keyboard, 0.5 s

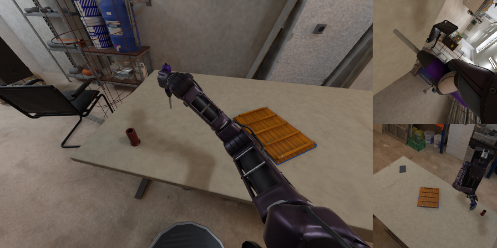R -67 260 538, 22 17 96, -96 21 18, 0, tips 13 44 99, 18 47 103, 4 30 98, -10 41 102, -22 39 89. Base. Head -5 45. Camera 513, 0 71 70, 100 0 0

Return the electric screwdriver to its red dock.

B -39 1 10.4
